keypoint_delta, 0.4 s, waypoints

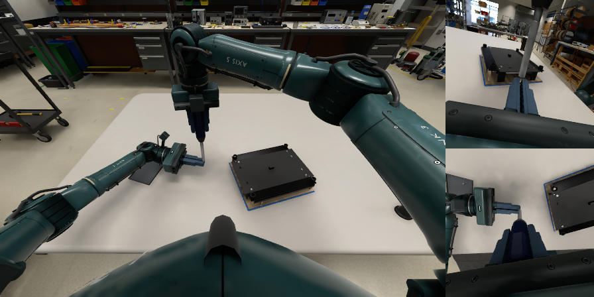R -68 284 372, -1 100 -2, 99 1 17, 29. L -79 442 371, 98 7 -17, -17 0 -99, 3. Base. Head 0 45. Camera 1289, 0 71 71, 100 0 0

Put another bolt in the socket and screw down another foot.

R497509499529500506473499497 L499500500500499495502499504 B500500500 E501500
